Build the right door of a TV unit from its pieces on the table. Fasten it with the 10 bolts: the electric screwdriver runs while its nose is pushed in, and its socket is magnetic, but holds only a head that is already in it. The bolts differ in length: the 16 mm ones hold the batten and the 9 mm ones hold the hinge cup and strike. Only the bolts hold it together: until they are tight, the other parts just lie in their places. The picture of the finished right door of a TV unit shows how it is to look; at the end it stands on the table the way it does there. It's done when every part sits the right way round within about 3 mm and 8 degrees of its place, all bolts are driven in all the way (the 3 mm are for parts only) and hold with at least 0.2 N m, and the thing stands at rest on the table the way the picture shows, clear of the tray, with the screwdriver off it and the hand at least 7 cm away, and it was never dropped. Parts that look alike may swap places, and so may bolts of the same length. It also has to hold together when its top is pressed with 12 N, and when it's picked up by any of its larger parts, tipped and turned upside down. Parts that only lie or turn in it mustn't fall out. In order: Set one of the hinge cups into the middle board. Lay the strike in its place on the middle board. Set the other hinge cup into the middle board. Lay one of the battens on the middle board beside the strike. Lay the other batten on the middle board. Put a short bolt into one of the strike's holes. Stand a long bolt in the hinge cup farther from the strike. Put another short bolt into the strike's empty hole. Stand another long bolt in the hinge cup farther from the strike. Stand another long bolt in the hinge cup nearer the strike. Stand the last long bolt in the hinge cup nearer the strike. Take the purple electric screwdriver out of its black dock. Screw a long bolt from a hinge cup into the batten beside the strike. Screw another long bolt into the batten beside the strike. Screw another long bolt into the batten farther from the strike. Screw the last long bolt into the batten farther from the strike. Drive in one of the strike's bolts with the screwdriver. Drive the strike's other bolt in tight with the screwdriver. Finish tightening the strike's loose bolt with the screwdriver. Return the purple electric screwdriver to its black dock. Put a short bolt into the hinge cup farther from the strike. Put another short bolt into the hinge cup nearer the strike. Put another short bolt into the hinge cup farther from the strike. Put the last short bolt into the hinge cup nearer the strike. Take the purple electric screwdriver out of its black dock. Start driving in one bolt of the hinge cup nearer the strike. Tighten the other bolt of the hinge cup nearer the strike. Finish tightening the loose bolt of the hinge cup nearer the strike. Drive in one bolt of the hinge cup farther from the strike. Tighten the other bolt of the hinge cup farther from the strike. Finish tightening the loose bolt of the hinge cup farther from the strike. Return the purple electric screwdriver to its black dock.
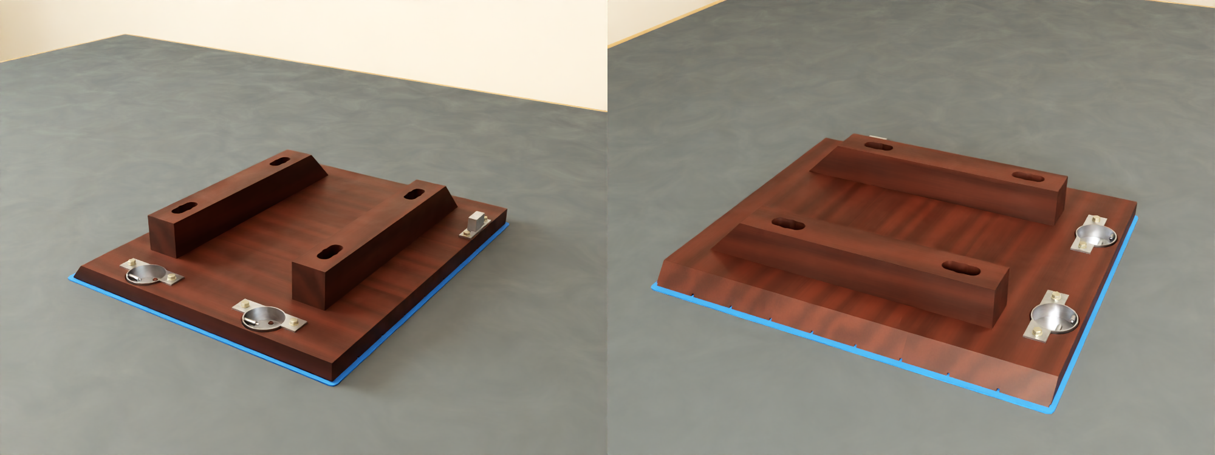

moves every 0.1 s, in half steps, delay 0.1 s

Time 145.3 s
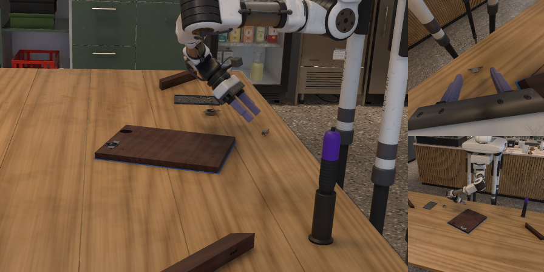C519 R543640709572564474466500406060e500560645

R522532498
R524532497
R522528498
R518520498
R514514496
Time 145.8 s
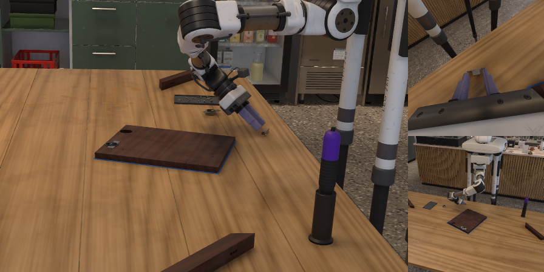C519 R548647709572564474466500406030e500565646

R508510498
R504504500
hold
hold
hold
